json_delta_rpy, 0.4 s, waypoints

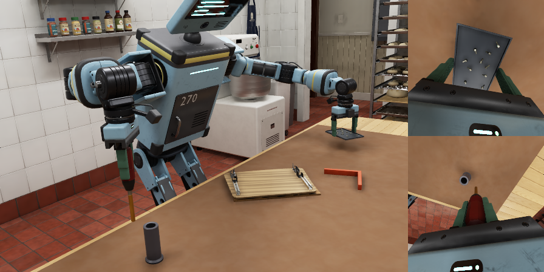R 474 -653 1027, 0 0 -100, 57 -82 0, 31. L 526 517 827, 0 0 -100, 51 86 0, 96. Base. Camera 1174 -1157 1352, -64 71 -29, 75 65 -6

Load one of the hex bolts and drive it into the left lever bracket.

{"right": {"position": {"x": -0.6, "y": -0.3, "z": 0.9}, "grip": 0.00}, "left": {"position": {"x": -39.0, "y": -140.2, "z": -7.2}, "rotation": {"roll": 0.1, "pitch": -0.1, "yaw": 0.0}, "grip": 0.80}, "base": {"forward": 0.0, "left": 0.1, "turn_left": 0.0}}
